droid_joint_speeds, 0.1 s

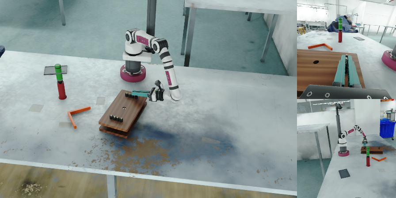R joints -38 70 77 -90 133 -68, 324 53 101, -20 -96 -18, -98 20 -3, 6. Camera 1758 244 1191, -79 -6 -62, -11 99 4

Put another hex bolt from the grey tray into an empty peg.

[0.00, 0.06, -0.07, -0.01, 0.02, -0.02, 1.00]
